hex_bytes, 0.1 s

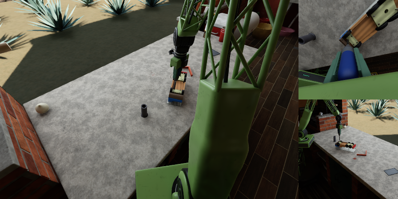R 171 517 657, 1 100 -2, 70 0 71, 32. Base. Head -8 48. Camera 739, 0 74 67, 100 0 0

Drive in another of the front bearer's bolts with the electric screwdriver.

802800818800800800FFF800800800800800
